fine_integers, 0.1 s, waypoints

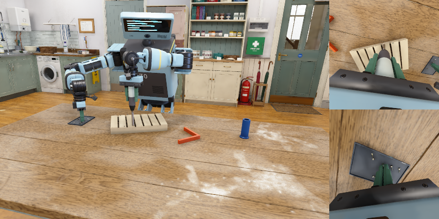R 527 -285 16, -1 0 -100, 80 60 -1, 2. L 597 69 192, -1 0 -100, 1 -100 0, 35. Base. Camera 1623 489 491, -93 -22 -31, -24 97 2
52737,-28522,1570,-14000,-28057,56,176,59669,6931,19171,-31386,-83,161,3534,0,0,0

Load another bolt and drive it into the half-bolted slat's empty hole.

52841,-28092,3781,-13913,-28086,50,45,59674,7092,19024,-31532,-65,101,2535,-45,30,-5
